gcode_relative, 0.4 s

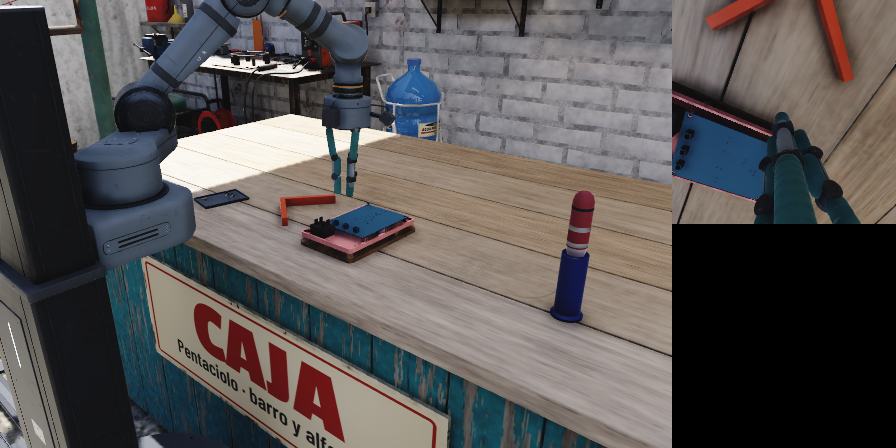R 525 -89 829, -6 -1 -100, 37 93 -3, 20. Base. Camera -362 -892 1242, 67 63 -38, 68 -73 -2

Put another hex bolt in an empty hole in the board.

G91 G1 X-40.3 Y80.7 Z1.2 A0.6 B-0.7 C9.7 S16.4
